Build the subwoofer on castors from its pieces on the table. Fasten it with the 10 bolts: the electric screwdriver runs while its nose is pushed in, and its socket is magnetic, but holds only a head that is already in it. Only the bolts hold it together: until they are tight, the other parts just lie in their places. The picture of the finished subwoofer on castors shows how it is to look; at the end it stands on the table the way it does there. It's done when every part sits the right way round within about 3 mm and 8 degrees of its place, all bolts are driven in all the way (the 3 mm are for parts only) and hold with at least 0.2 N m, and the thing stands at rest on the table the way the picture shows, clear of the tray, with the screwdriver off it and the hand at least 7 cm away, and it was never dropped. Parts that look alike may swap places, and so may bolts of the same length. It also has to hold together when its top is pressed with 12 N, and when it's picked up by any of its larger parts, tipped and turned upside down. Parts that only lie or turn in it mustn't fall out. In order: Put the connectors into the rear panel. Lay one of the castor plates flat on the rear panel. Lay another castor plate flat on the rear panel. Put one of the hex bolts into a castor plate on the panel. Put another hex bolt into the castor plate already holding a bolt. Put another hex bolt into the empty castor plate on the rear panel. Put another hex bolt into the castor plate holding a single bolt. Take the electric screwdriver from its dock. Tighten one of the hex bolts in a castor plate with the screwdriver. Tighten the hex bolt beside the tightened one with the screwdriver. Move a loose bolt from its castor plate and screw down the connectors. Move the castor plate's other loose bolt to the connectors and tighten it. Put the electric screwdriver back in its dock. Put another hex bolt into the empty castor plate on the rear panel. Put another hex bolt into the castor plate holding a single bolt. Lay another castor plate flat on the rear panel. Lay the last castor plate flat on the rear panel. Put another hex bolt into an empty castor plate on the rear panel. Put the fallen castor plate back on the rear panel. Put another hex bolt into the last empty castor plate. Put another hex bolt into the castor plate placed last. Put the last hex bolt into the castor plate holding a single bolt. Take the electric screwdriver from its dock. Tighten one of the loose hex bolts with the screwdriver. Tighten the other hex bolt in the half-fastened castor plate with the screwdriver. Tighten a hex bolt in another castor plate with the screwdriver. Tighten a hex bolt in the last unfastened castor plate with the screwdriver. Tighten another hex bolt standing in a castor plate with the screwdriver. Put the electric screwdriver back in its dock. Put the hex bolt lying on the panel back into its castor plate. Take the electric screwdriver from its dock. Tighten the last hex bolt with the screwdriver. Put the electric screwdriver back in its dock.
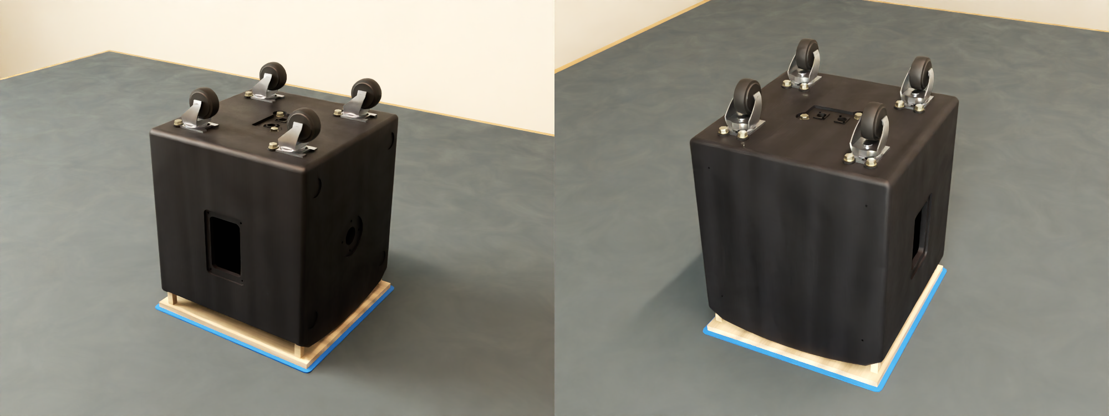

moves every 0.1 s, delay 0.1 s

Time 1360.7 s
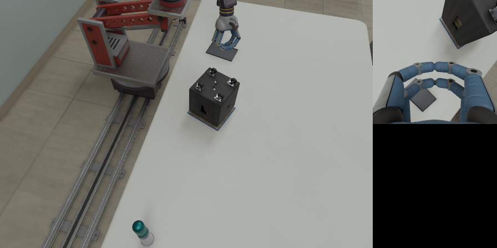C558 R542708481509595469406498465000t519493630i518506629m482509631r482491631e501590566

R489492483489505491500
R490492482487502492500
R490491482486500493500
R490492482485500494500
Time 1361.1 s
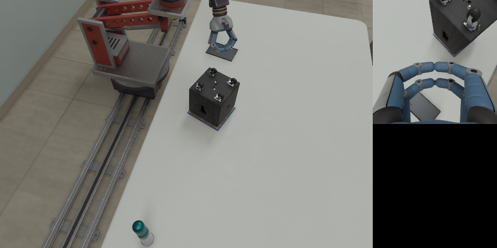C558 R538705473518587455404506474000t519493630i518506629m482509631r482491631e497588567

R489492482485500494500
R488493483485500495500
R488494484486500496500
R489496483486501496500
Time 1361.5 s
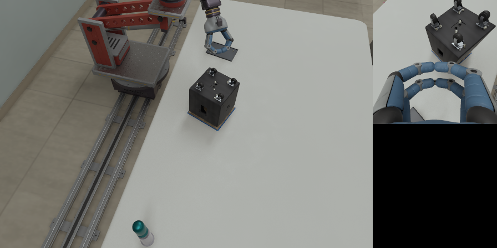C558 R534701466525574438404509472000t519493630i518506629m482509631r482491631e494588567

R490497482485501497500
R490499482485501498500
R491499482486501498500
R492498482486502498500
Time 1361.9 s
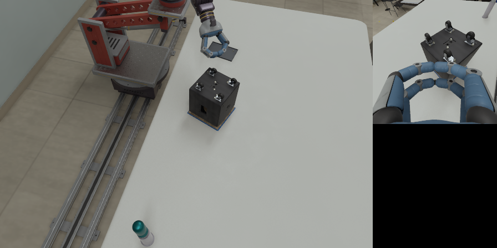C558 R530699458527559424404508472000t519493630i518506629m482509631r482491631e493590563

R492499482486502499500
R491499482485502500500
R491499483486502500500
R493499485487502500500
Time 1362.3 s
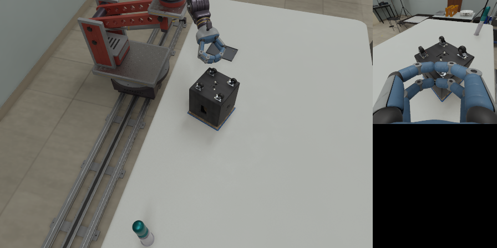C558 R527698450526542413404504473000t519493630i518506629m482509631r482491631e494594556

R495499489490502500500
R497500493493501500500
R498500497
hold
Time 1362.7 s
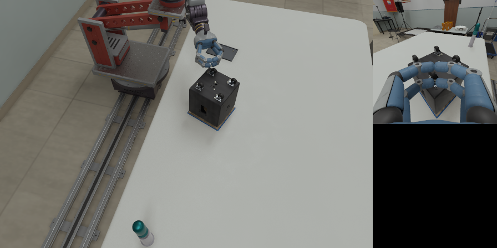C558 R524697445525529407403500474000t519493630i518506629m482509631r482491631e495598550

hold
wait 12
R500501500t500501500m500495498r500505498
R500504501i500499500m500496498r500504498
R500507501t500500499
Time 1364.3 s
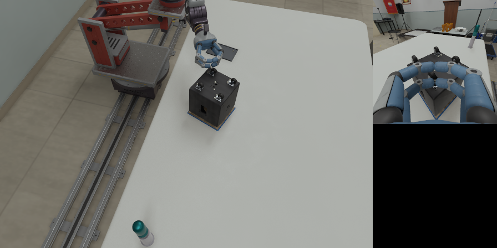C558 R524697445525528407403500474000t519493630i518506629m482509631r482491631e495598549

R499507501t500500499m500497498
R499506500r500503498
R500504500
R500503500t500501500i500500499
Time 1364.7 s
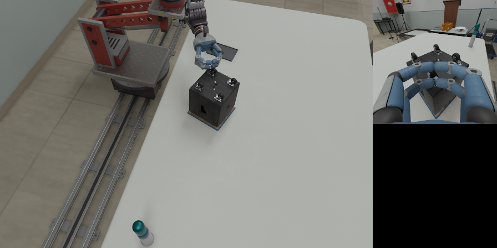C558 R524700445525528407403500474000t519493629i518507630m482509631r482491631e495600548

hold
Ri500499500m500497499
Ri500499500
hold
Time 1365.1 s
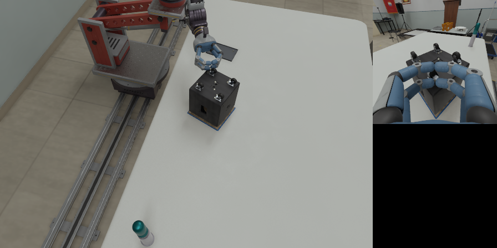C558 R524701445525528407403500474000t519493630i518507629m482509631r482491631e495600547

hold
hold
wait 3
Rr500503499
hold
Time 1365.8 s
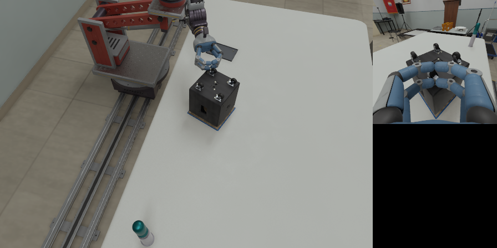C558 R524701445525528407403500474000t519493630i518507630m482509631r482491631e495600547

hold
hold
R500501500
R500502500
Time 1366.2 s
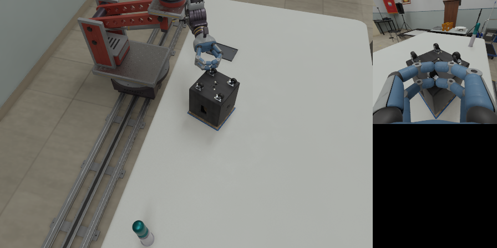C558 R524701445525528407403500474000t519493630i518507630m482509631r482491631e495600547

R500502500
R500502499
hold
hold
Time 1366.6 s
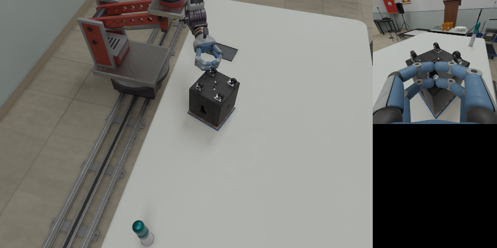C558 R524701445525528407403500474000t519493630i518507630m482509631r482491631e495601547

Rt500499500
hold
hold
hold
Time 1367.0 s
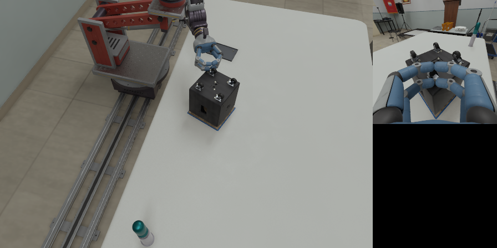C558 R524701445525528407403500474000t519492630i518506630m482508631r482491631e495601546

Rt500501500
hold
hold
hold
hold
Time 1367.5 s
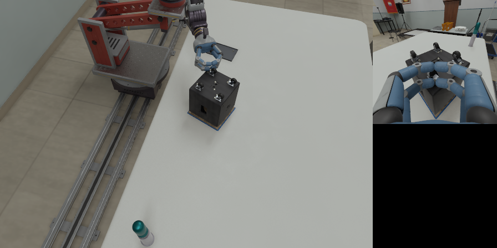C558 R524701445525528407403500474000t519493630i518506630m482508631r482491631e495601546

hold
R500501500
hold
hold
